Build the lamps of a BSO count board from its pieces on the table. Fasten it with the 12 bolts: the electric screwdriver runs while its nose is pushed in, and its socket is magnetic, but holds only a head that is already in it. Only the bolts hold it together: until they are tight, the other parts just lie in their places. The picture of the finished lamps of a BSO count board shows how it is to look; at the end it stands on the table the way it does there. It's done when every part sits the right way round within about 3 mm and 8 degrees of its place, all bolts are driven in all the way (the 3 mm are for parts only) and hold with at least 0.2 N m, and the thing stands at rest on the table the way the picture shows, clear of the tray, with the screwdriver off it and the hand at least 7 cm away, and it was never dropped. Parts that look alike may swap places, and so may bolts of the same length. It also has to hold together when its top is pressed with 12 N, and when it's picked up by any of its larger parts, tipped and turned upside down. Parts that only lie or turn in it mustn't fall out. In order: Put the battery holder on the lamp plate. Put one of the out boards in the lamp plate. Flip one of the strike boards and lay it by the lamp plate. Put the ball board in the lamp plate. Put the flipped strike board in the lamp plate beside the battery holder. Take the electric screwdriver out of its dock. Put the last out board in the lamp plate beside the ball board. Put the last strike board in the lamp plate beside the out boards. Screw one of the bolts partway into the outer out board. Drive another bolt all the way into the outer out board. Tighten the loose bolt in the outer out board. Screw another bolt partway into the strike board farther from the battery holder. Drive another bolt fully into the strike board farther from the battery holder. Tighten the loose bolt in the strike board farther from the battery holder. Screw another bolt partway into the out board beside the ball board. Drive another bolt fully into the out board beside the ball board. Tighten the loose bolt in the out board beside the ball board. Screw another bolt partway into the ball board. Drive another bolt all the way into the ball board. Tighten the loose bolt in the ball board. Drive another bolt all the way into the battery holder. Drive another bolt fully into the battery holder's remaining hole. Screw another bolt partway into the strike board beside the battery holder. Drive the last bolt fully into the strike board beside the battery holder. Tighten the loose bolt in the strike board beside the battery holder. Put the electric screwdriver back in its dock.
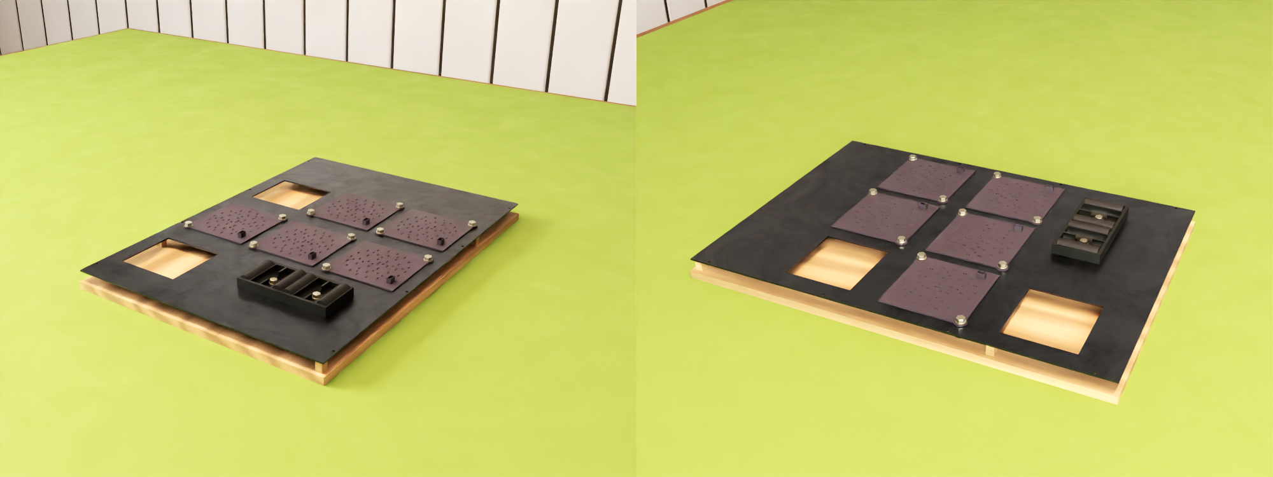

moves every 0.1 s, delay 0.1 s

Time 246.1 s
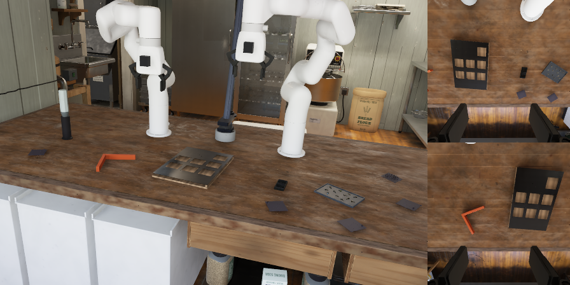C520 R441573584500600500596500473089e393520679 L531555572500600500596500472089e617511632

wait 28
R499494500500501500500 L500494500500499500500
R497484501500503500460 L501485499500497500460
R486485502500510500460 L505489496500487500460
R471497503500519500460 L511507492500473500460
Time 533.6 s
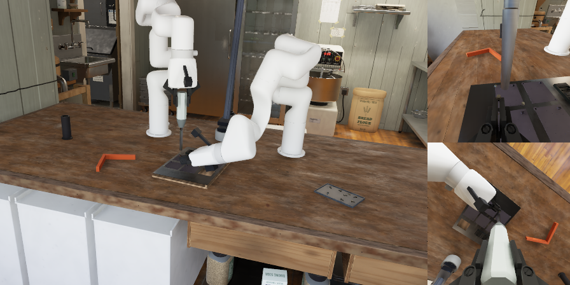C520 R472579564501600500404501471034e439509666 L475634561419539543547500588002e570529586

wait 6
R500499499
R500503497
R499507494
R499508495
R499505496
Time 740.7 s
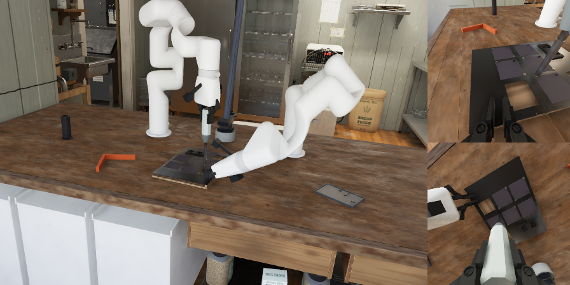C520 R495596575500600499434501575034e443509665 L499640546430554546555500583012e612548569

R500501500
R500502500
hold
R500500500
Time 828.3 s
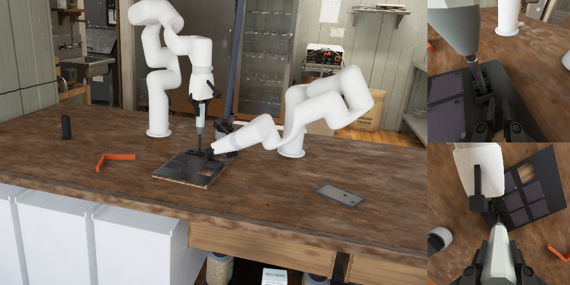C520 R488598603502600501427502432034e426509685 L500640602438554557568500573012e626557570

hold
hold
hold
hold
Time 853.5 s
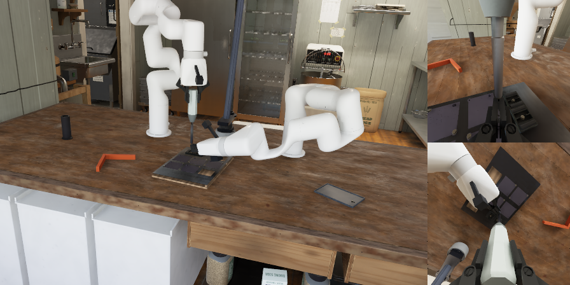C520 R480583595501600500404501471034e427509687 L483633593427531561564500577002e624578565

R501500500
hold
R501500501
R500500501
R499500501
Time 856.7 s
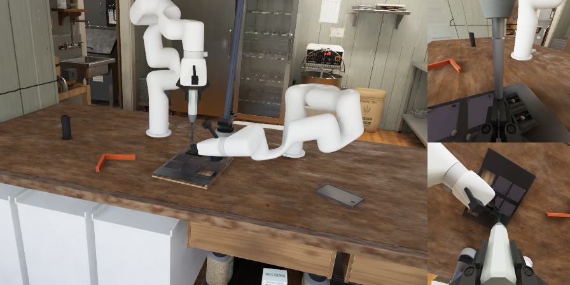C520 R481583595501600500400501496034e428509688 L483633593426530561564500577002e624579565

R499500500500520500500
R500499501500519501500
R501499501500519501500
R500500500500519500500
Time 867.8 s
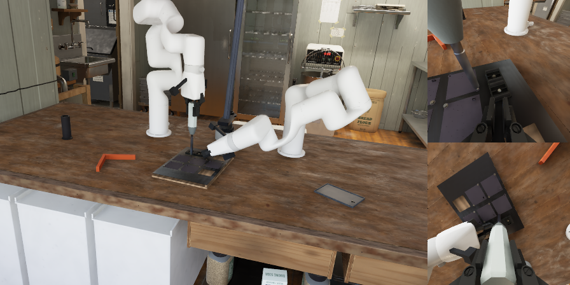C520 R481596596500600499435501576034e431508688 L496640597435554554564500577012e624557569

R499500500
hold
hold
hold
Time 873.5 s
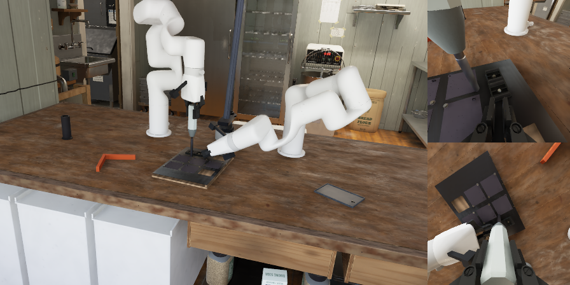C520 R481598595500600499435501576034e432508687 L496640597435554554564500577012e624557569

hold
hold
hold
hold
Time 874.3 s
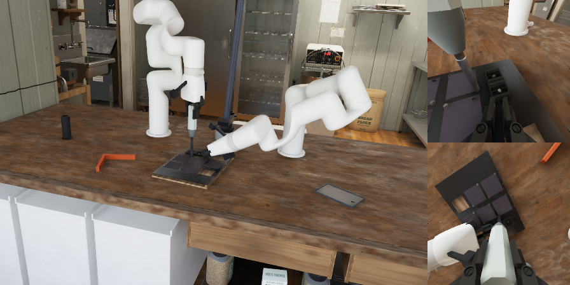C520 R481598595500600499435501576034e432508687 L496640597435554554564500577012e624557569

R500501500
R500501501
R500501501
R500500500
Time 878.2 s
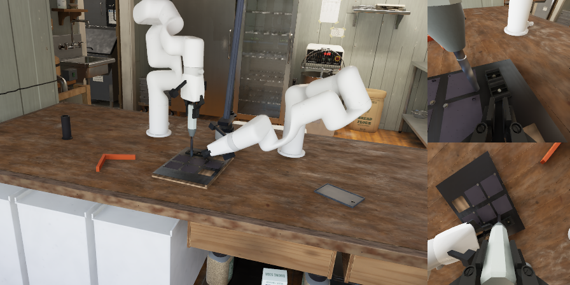C520 R480597595501600499435502576034e432508688 L496640597435554554564500577012e624557569

R500493500
R501492500 L501502499
R501486499 L505495496
R500481500 L510487491500499499497
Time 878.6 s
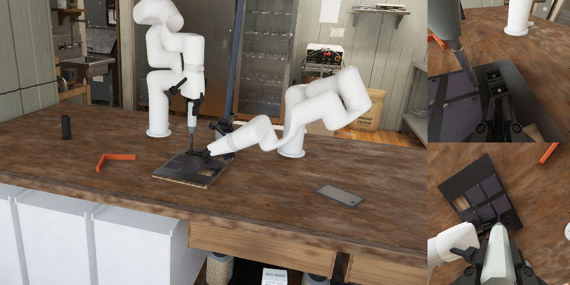C520 R480594596500600499435501576034e431508688 L496640597435554554564500577012e625557570

R500476500 L513480487499499499500
R500474500 L518478484498499498500
R500476499 L523475478497499496500
R500480499 L528472472496498494500
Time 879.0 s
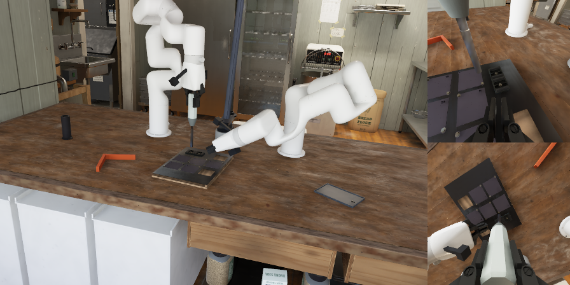C520 R480584596500600499435501576034e431509690 L503632590436557551562500578008e634549579

R500486500 L532472468496497493500
R500491500 L534475468495496493500
R500495500 L536479467495495492500
L538482469495495491500
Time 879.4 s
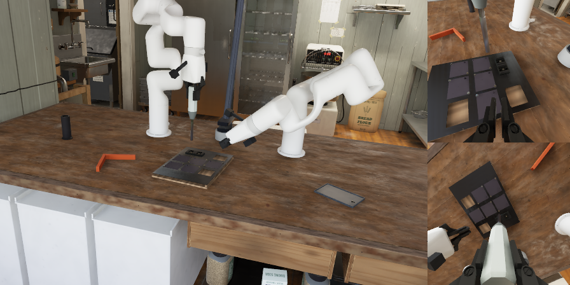C520 R480579595500600499435501576034e431509690 L517620577439567542558501582008e643540596

L541485468495493491500
L541489471495492491500
L543493471496490490500
L545497473496489490500
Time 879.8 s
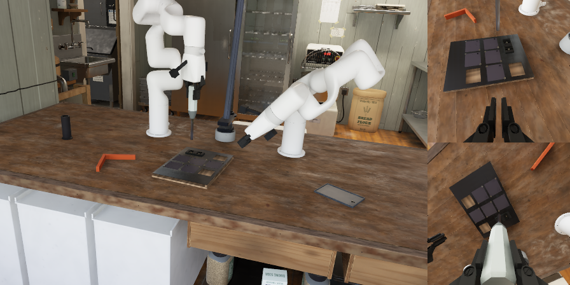C520 R480579595500600499435501576034e431509690 L535615564445578529547500588008e646533612

L546500475496487490500
L547501478496486490500
L547501480497486489500
L545500483498486490500
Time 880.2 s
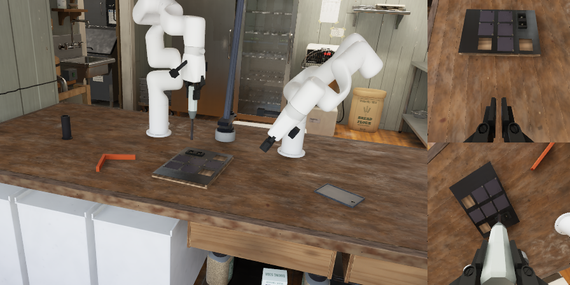C520 R480579595500600499435501576034e431509690 L555615553453587514529500596008e645528627

L544499485498485490500
L545500487499484490500
L541501489500485491500
L540502491500484491500e490494516
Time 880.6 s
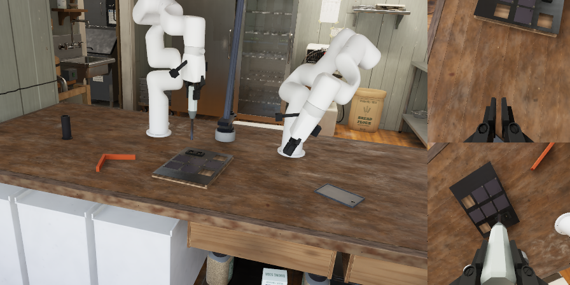C520 R480579595500600499435501576034e431509690 L572615548463593504509500600008e641525635

L540504493500484491500
L539507494501484492500
L538509495501484492500
L538511497502484492500
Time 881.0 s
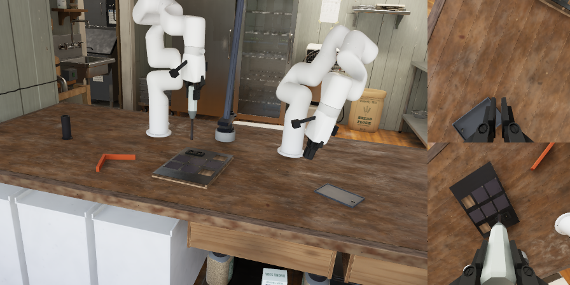C520 R480579595500600499435501576034e431509690 L592617544476597496482499598008e635520642

L536513498502484493500
L537515499502484493500
L536516500503484493500
L535517501503483494500
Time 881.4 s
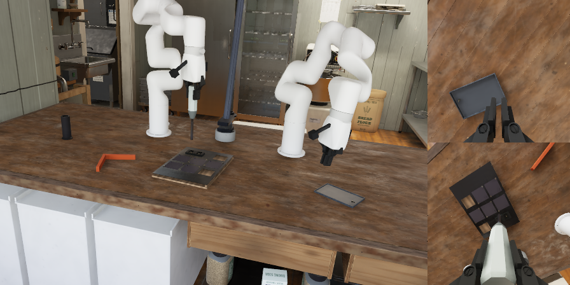C520 R480579595500600499435501576034e431509690 L608623543487599495459499591008e627516640

L535518501503483494500e483491484
L535518501503484494500
L528515501503487495500
L522511501502490496500
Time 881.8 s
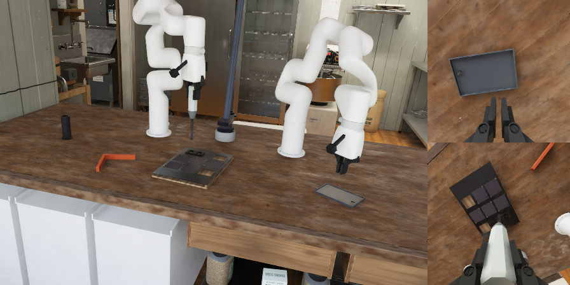C520 R480579595500600499435501576034e431509690 L621630544496600498439499580008e621513634

L515508500501493497500
L509504500500496498500
L504501500500498499500
hold
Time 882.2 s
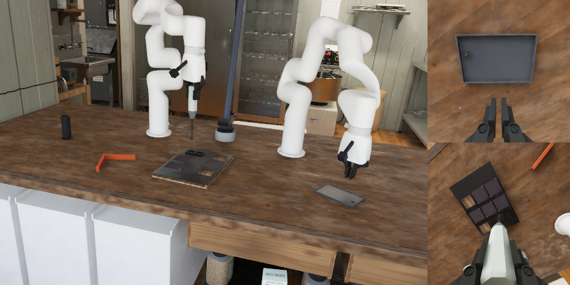C520 R480579595500600499435501576034e431509690 L628633544500600500430500572008e617511628

hold
hold
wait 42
L500500500500500500492
L499502495500508500500
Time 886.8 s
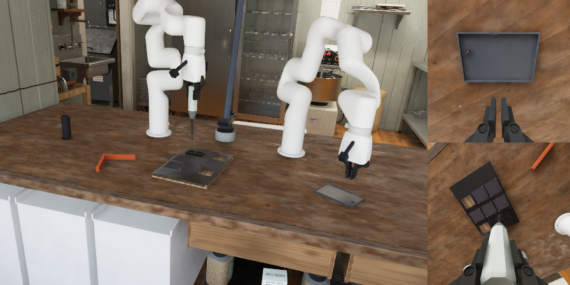C520 R480579595500600499435501576034e431509690 L629633544500600500430500572008e616511628

L499503488500519500500
L500503482500528500500
L500504479500534500500
L499505477500536500500
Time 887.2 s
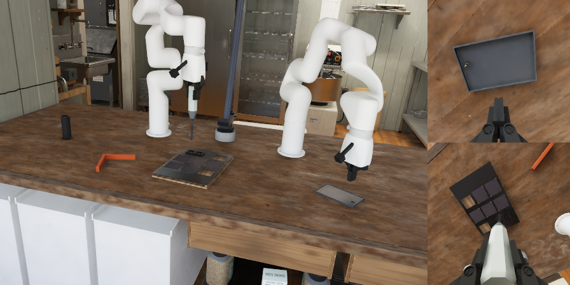C520 R480579595500600499435501576034e431509690 L628635538500600500456500590000e625515624

L499505476500538500500
L500505477500538500500
L499505477500537500500
L499505476499537499500
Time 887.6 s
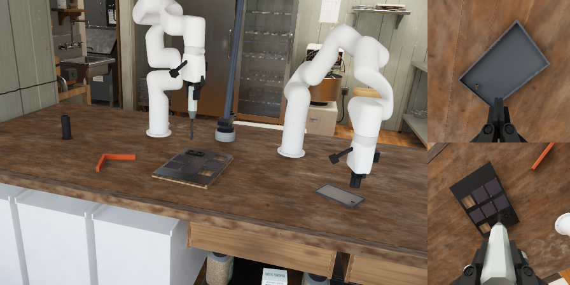C520 R480579595500600499435501576034e431509690 L628637528499600501512499599000e638524618

L499505476499538499500
L500506479500533500500
L499507483500527500500
L499507488500519500500
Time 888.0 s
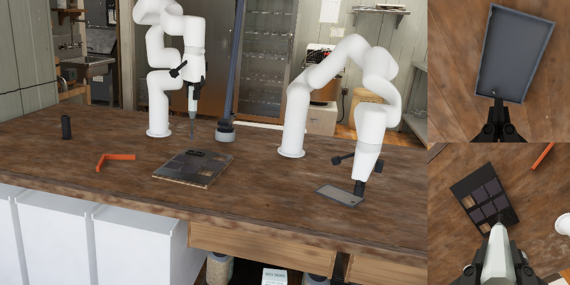C520 R480579595500600499435501576034e431509690 L628640518500600500561500579000e645533611

L500507493500510500500
L500504497500504500500
hold
hold
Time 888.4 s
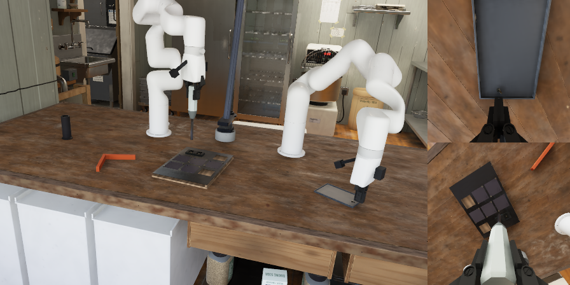C520 R480579595500600499435501576034e431509690 L627642516499600501572500569000e647535609

hold
hold
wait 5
L500503500
L500507500e498500497
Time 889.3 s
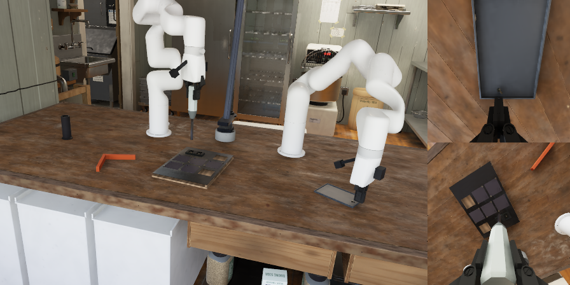C520 R480579595500600499435501576034e431509690 L627642516500600500572500570000e647535609

L499507502
L497502503
L496500505
L495500505
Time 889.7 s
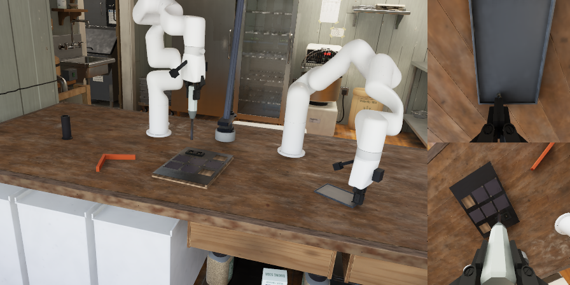C520 R480579595500600499435501576034e431509690 L626644517500600500572500570000e646534609

L495500505
L495499505
L496494503
L498489501
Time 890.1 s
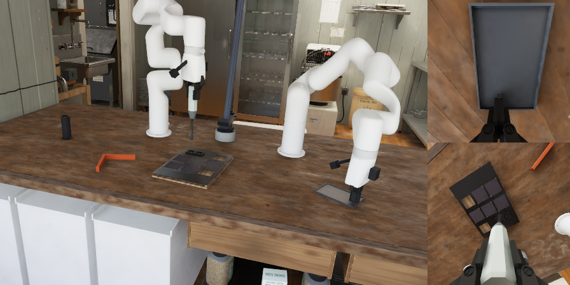C520 R480579595500600499435501576034e431509690 L624643519500600500572500570000e645533610

L501488499
L501492500
L500495500
hold
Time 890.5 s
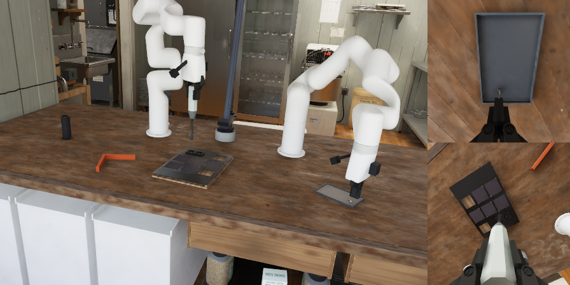C520 R480579595500600499435501576034e431509690 L625639519500600500572500570000e645532612

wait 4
L500500500500500500514
L501499504500493500509
L502498510500483500500
L503497515500473500500
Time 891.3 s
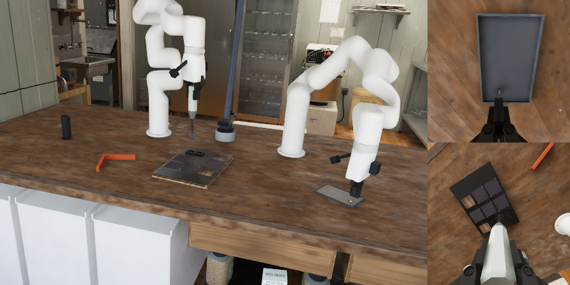C520 R480579595500600499435501576034e431509690 L625639520500600500566500575001e643530613

L502496519500467500500
L503495520500463500500
L503496521500462500500e477480514
L503496521500463500500
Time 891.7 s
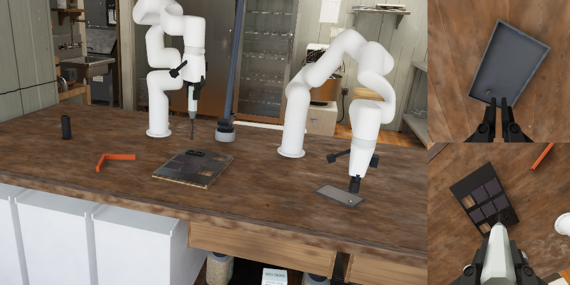C520 R480579595500600499435501576034e431509690 L626637528500600500521500598008e636522619

L503496521500462500500
L504496520500463500500
L503495520500463500500
L503496519500466500500
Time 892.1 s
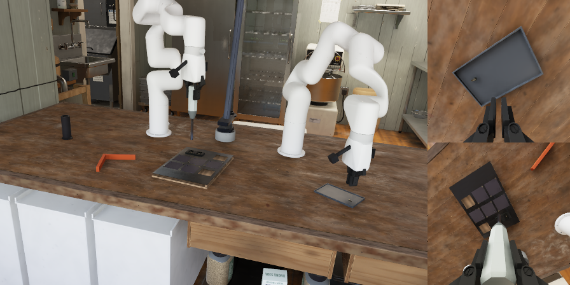C520 R480579595500600499435501576034e431509690 L627635537500600500465500594008e624515625

L502497516500472500500
L502498512500480501500
L501498507500488501500
L501499505501493500500
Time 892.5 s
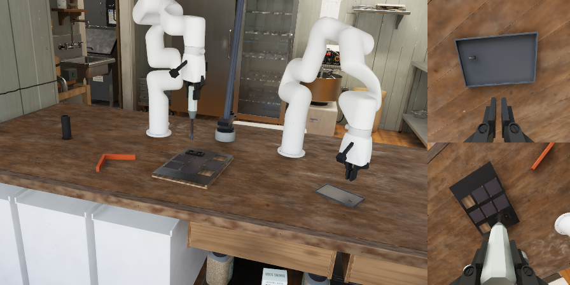C520 R480579595500600499435501576034e431509690 L628634543500600500432500574008e617512628

hold
L500500500500500500500
hold
L500500500
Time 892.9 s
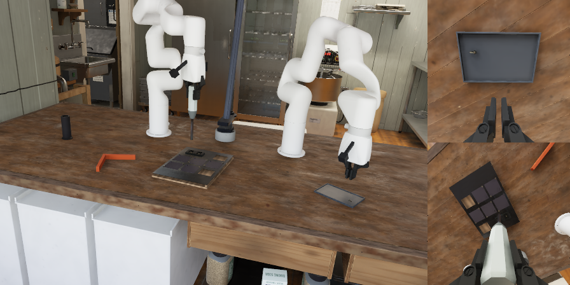C520 R480579595500600499435501576034e431509690 L628634544500600500430500571008e617511628

hold
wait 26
L500500499500501500500
L499500495501510499500
L499501489501521497500
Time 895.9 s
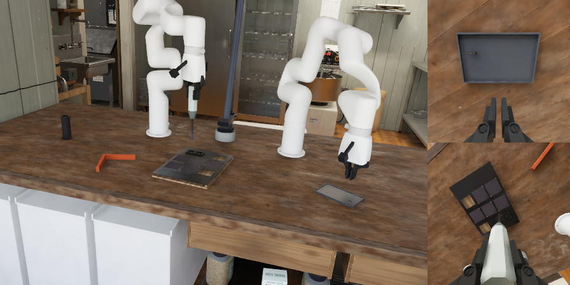C520 R480579595500600499435501576034e431509690 L628634543501600501434500575008e618512627

L497502484501530495500
L497503481501535494500
L497503479501537494500
L498503480501537494500
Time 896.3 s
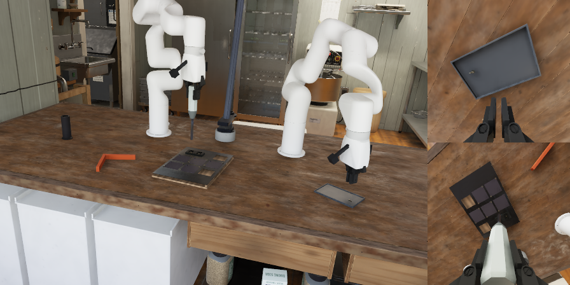C520 R480579595500600499435501576034e431509690 L627635535509600500479502598008e624515622

L497503479501537494500
L496503479500538494500e511508488
L497503479499537494500
L496503478497537494500
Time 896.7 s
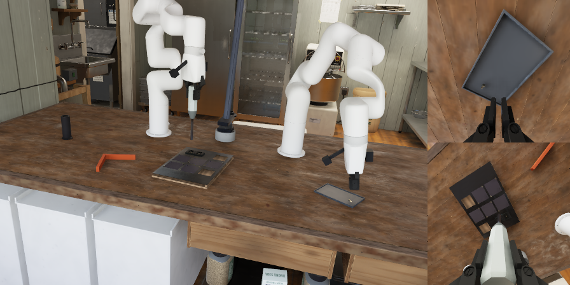C520 R480579595500600499435501576034e431509690 L626636526516599493536501593008e630519617

L497505482497532495500
L497507485498527496500
L498507491499518497500
L499507496499509499500
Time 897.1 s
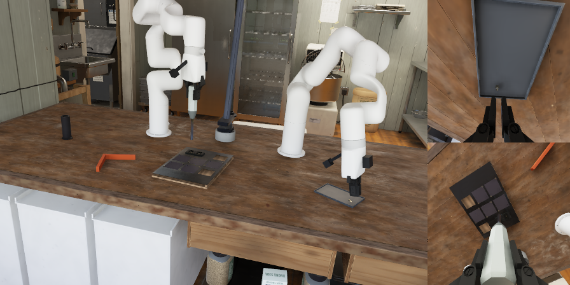C520 R480579595500600499435501576034e431509690 L625639520517597484570500572008e635523614

L499505498
hold
hold
hold
hold
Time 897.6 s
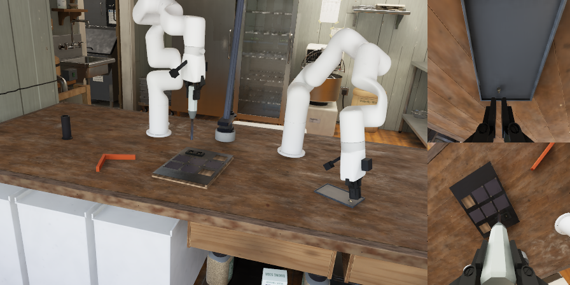C520 R480579595500600499435501576034e431509690 L625641519516597483572500570008e636524613

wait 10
L500502500500498500500
L501504500500497499500
L501504500500497500500
L501503500500497500500
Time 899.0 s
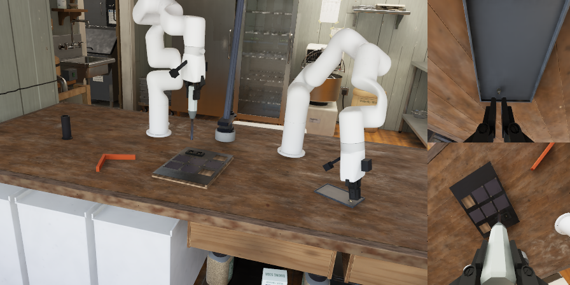C520 R480579595500600499435501576034e431509690 L625642519517597483570500572008e636524612

L501504500
L499504499
L501504500
L499503500
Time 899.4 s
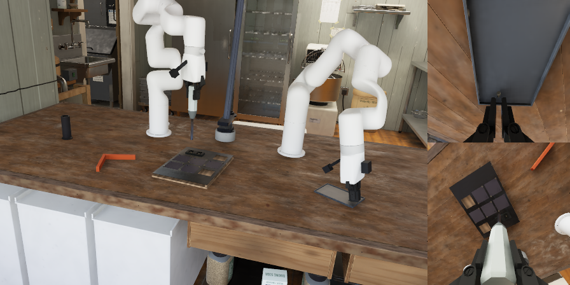C520 R480579595500600499435501576034e431509690 L625643519518597484568500573008e636525611

hold
L500502500
L501502500
L500503500
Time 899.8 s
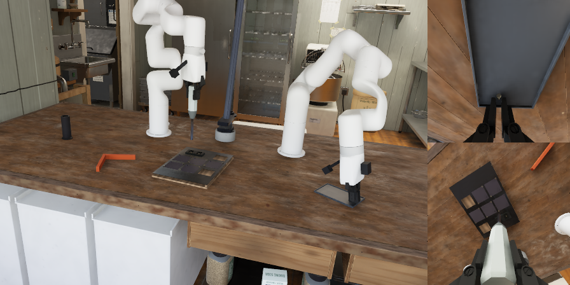C520 R480579595500600499435501576034e431509690 L625644519518597484568500573008e637525611

L500500500
hold
hold
hold
hold
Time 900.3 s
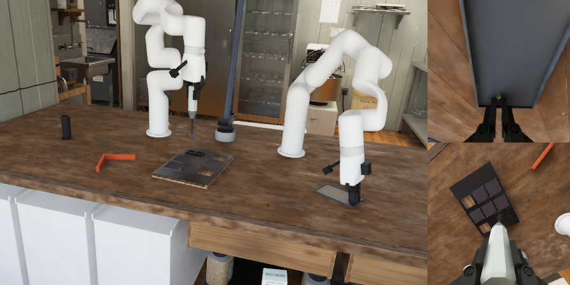C520 R480579595500600499435501576034e431509690 L625644519518597484568500573008e637525611

hold
hold
hold
hold
hold
hold
L500501500
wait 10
L500502500
L500502500500500500495
hold
hold
L500502501500499500495
hold
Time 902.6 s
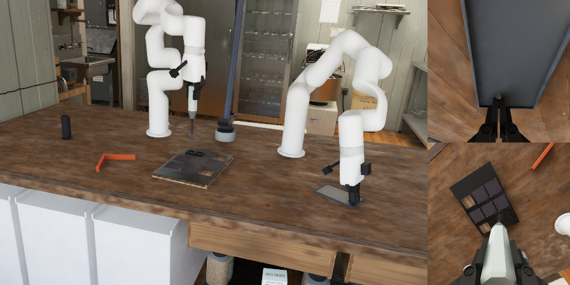C520 R480579595500600499435501576034e431509690 L625644519518597484568500573002e637525610

hold
hold
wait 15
R499499500 L500501501
R492499497 L499493501
